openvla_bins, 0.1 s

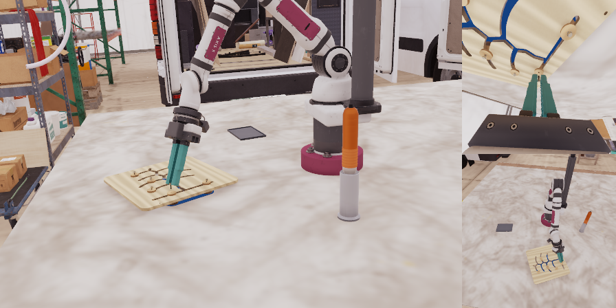R -139 63 1088, -20 98 -9, 82 12 -56, 6. Camera 443, -6 -95 -31

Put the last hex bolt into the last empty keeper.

128 129 129 128 128 128 17
